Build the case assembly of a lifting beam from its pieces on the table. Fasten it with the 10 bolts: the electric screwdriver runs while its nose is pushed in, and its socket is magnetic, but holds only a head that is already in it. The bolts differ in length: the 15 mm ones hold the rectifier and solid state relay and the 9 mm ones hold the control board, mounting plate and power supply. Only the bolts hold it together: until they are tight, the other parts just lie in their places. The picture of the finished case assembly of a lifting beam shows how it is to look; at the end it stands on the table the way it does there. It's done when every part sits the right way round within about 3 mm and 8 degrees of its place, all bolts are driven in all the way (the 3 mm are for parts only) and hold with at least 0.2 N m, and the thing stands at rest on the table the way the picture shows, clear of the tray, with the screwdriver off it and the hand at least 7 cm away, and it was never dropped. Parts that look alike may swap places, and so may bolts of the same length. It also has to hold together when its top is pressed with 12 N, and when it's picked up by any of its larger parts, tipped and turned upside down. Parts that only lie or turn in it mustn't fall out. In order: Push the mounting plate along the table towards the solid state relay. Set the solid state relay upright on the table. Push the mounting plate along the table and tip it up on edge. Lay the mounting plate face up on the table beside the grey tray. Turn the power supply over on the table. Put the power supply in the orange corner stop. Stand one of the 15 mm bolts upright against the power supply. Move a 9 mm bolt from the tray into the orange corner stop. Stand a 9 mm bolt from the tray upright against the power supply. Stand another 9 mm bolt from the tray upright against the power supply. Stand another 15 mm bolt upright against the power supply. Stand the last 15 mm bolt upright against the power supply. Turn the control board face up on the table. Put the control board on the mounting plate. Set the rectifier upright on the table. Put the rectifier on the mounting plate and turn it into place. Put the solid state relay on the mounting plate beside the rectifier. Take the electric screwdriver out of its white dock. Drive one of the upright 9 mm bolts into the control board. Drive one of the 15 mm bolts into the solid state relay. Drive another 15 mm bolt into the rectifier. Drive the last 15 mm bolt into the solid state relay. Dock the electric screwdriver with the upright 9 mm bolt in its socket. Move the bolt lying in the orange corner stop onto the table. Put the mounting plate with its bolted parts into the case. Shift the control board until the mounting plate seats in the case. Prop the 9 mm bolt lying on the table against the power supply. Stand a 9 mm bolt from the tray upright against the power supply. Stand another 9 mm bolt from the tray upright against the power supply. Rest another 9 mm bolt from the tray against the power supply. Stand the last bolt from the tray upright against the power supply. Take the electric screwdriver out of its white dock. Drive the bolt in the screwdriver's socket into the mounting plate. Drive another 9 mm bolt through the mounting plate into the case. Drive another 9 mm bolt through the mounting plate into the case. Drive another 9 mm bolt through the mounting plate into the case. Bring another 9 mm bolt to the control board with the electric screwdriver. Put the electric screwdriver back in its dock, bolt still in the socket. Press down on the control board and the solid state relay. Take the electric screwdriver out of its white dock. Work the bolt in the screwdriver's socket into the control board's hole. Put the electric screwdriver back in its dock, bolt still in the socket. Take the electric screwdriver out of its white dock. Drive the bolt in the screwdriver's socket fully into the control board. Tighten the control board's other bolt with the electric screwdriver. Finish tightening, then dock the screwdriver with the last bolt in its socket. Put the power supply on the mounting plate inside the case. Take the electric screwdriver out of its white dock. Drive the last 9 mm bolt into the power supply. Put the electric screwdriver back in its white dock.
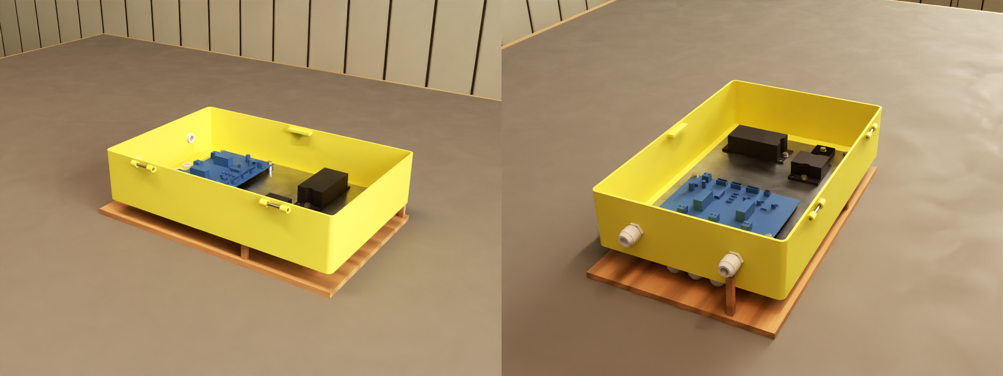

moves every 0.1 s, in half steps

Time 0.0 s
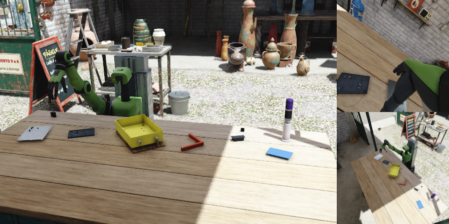C521 R342649719500600499475499403096t515488623i521606624m504606625r487607622e358659783

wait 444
Rm500497500
Ri498500500m500480498r500487501
Ri496500500m501453483r500460494
Ri495500500m502445459r502439468
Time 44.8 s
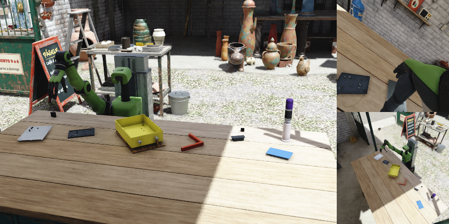C521 R342649719500600499475499403091t515488623i519605624m504582622r487589622e358659783

Rm502462454r503450451
Ri498500500m501485468r503477453
hold
Rm500499496r500500491
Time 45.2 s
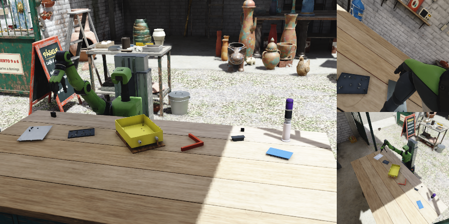C521 R342649719500600499475499403072t515488623i516605624m506544576r490540568e358659783

hold
hold
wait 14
R500498500
R500488500e500488500
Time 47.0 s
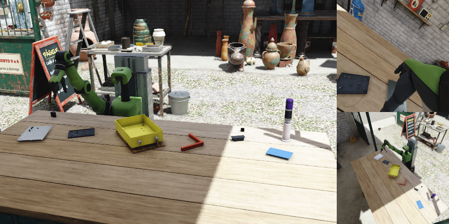C521 R342649719500600499475499403072t515488623i515605624m506543574r490540566e358659783

R501472502e499474498
R500456500e498460496
R500446500e499446498
R500438500e498440496
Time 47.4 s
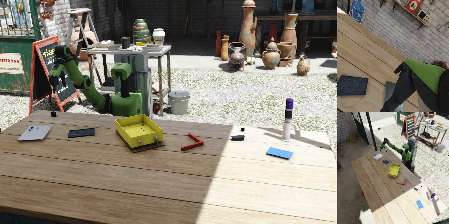C521 R342639719499600499475498403072t515488623i515605624m506543574r490540566e358651784

R499436498e499438494
R500438496e497440488
R500446496e495446485
R500458496e496458482
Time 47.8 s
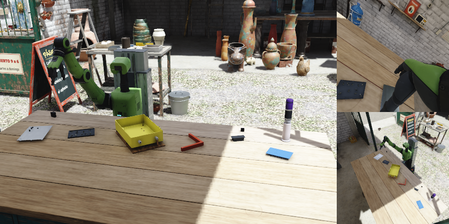C521 R342628719499600497474497403072t515488623i515605624m506543574r490540566e358640785

R498476496e494476483
hold
hold
hold
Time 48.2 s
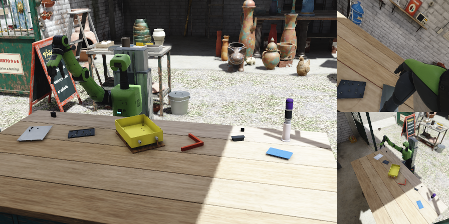C521 R342626719500600499475499403072t515488623i515605624m506543574r490540566e358637782

hold
hold
hold
R500494500e500494500
R500480500e500480500
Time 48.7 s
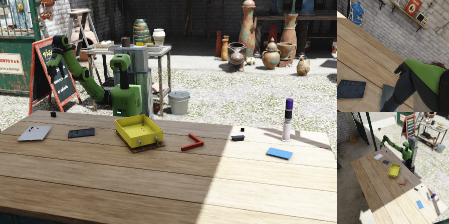C521 R342625719500600499475499403072t515488623i515605624m506543574r490540566e358636783

R501464502e500464500
R503450501e500450500
R502440499e499442498
R501436497e498438496
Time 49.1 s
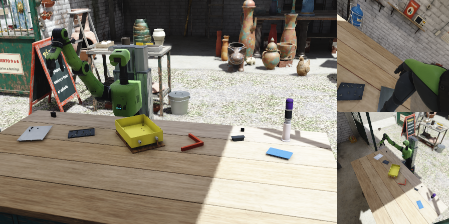C521 R342615719499600498474498403072t515488623i515605624m506543574r490540566e358627784

R499436498e498438492
R499442498e496442486
R498452496e494452483
R498468496e494466483
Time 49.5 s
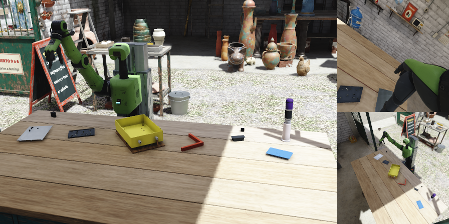C521 R342605719499600498474497403072t515488623i515606624m506543574r490540566e358616785

Re495484485
hold
hold
R501498502
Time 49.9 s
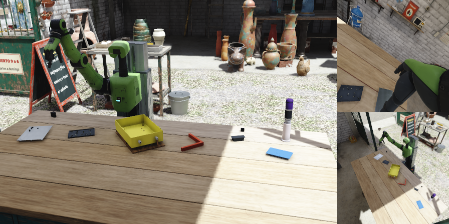C521 R342604719500600499475499403072t515488623i515606624m506543574r490540566e358614783

hold
hold
R500498500e499498498
R500488500e499490498
R500474500e500474500
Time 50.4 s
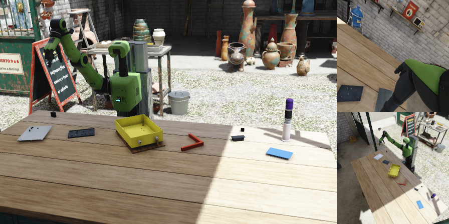C521 R342603719500600499475499403072t515488623i515606624m506543574r490540566e358613783

R500458500e500458500
R500446500e499448498
R502438499e498440496
R502436499e499436494
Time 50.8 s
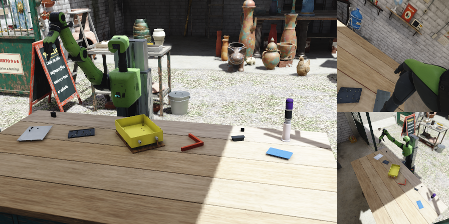C521 R342593719499600498474498403072t515488623i515606624m506543574r490540566e358603784

R501438497e498438490
R498444496e496446486
R498458496e494456483
R498474496e494474483
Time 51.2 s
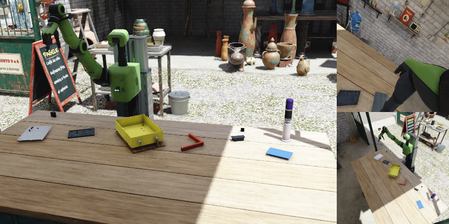C521 R342582719499600498474497403072t515488623i515606624m506543574r490540566e358593784

hold
hold
R501502502
hold
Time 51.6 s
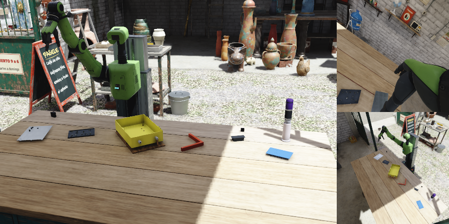C521 R342581719500600499475499403072t515488623i515606624m506543574r490540566e358592782

hold
hold
R500494500e502490504
R500480500e502478504
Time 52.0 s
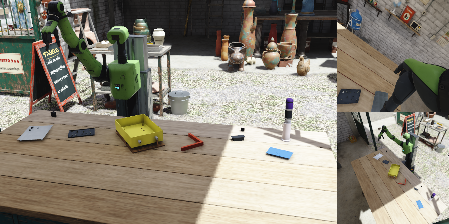C521 R342581719500600499475499403072t515488623i515606624m506543574r490540566e358591783

R501462502e501462502
R501448502e500450500
R500440500e499442498
R499436498e498438496
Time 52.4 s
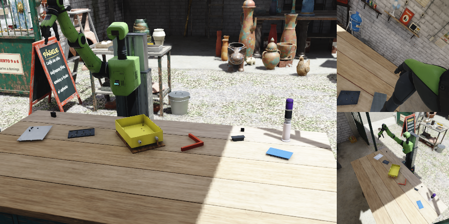C521 R342571719499600499475498403072t515488623i515606624m506543574r490540566e358582784

R499438498e498438492
R501442497e497442488
R500452496e495452485
R500468496e496466482
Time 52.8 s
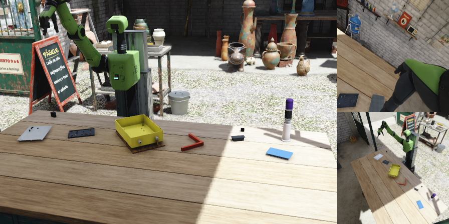C521 R342560719499600497474497403072t515488623i515606624m506543574r490540566e358571785

Re495484485
R499498498
hold
hold
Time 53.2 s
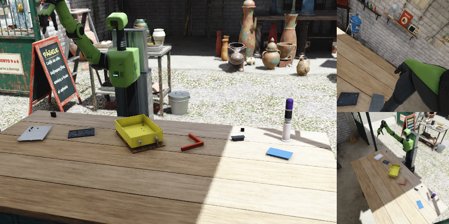C521 R342559719500600499475499403072t515488623i515606624m506543574r490540566e358569782

hold
R500498500
hold
hold
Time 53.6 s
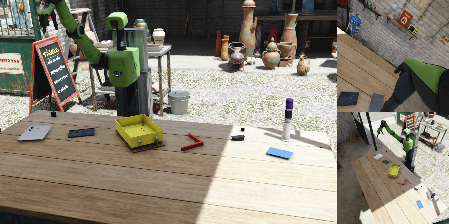C521 R342558719500600499475499403072t515488623i515606624m506543574r490540566e358569783

R501496502e499498498
R500486500e499486498
R502470499e499470498
R502452499e500454500
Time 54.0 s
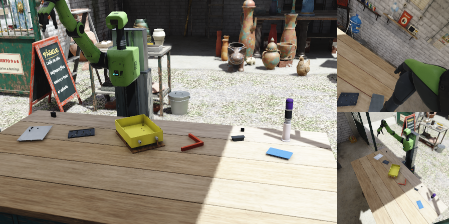C521 R342556719500600499475499403072t515488623i515606624m506543574r490540566e358566783

R503442501e499444498
R500436500e498438496
R499436498e497436495
R498440496e497440488
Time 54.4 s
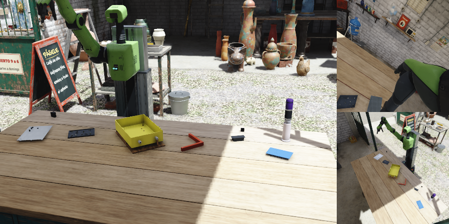C521 R342543719499600497474497403072t515488623i515606624m506543574r490540566e358554785

R498448496e495448485
R498462496e494462483
R498480496e494478483
hold
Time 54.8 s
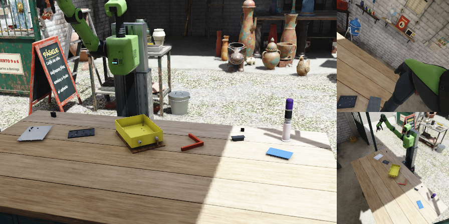C521 R342536719499600499475499403072t515488623i515606624m506543574r490540566e358546783

hold
R501500502
hold
hold
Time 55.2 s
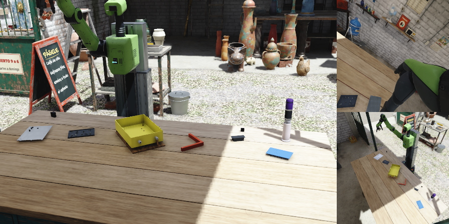C521 R342536719500600499475499403072t515488623i515606624m506543574r490540566e358546783

hold
hold
R498504496501492506500
R496506491500484513500
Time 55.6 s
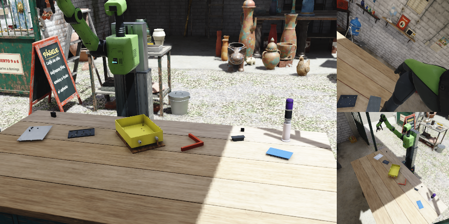C521 R342536719498600499476499403072t515488623i515606624m506543574r490540566e358547782

R493510486501478517500
R493510486501478517500
R492510488501478517500
R491512486501480517500
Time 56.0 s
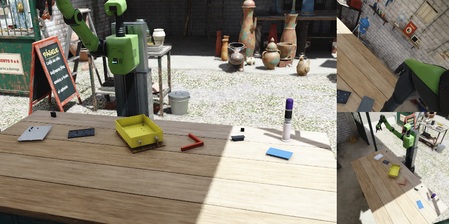C521 R340538716486599499492498400072t515488623i515606624m506543574r490540566e357549780

R482534475
R471558463502502499500
R460580453502510495500
R455586452501510493500
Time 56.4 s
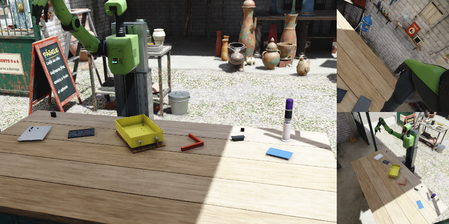C521 R334549709483599500494499400072t515488623i515606624m506543574r490540566e354559773

R458590458502512495500
R461590465504512494500
R463594469504512494500
R462596471503512496500
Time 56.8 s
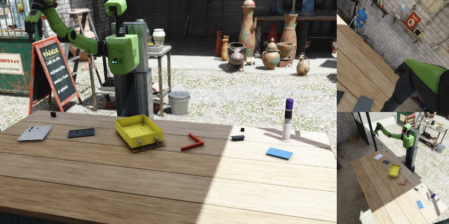C521 R326567701488599503485501401072t515488623i515606624m506543574r490540566e348575766

R464600475503512496500
R466600480503512496500
R467600487504512498500
R470602492504512498500
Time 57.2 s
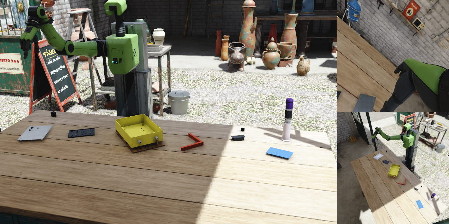C521 R319588697491599505477503403072t515488623i515606624m506543574r490540566e344593762

R471604498504512498500
R472606502504510500500
R475604507504510500500
R477602513504510500500
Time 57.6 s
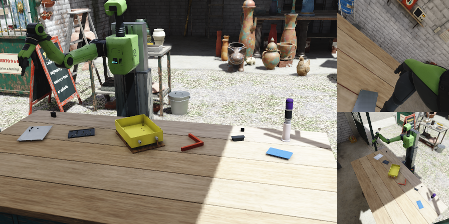C521 R314610697492599509470506405072t515488623i515606624m506543574r490540566e341612762

R479602517504512500500
R481604520504510500500
R483602526505510502500
R486598531505508502500
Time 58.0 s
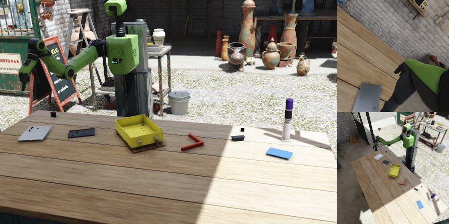C521 R310631701492599512462509408072t515488623i515606624m506543574r490540566e338631767

R488584530504508503500
R491574528504506503500
R493558523504506503500
R494544520
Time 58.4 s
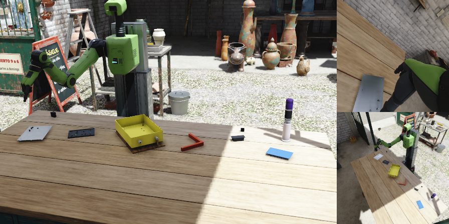C521 R308646707491598515458510410072t515488623i515605624m506543574r490540566e337644773

R497524512
hold
hold
R500500500
hold
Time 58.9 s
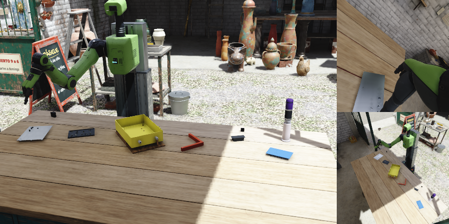C521 R307650709490598516457510410072t515488623i515606624m506543574r490540566e337647775

hold
hold
R500496500
R500484500
R500474500e500474500
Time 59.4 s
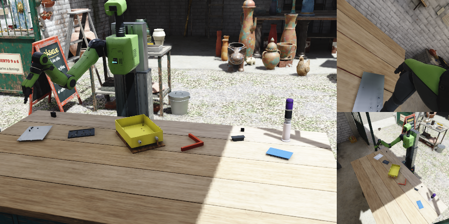C521 R307648709491598516457510410072t515488623i515606624m506543574r490540566e337646775

R500474500
hold
hold
hold
